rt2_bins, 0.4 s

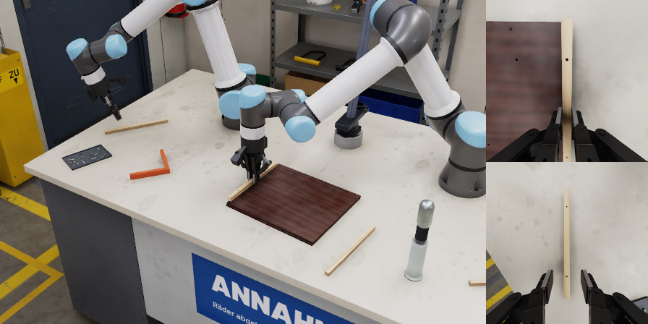R 362 -778 84, -27 21 -94, 60 80 0, 42. L 415 -145 48, -1 -1 -100, -9 -100 1, 12. Camera 1658 630 1026, -71 -46 -54, -54 84 -2

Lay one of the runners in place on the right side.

0 128 128 128 128 128 128 130 128 127 121 128 128 126 255
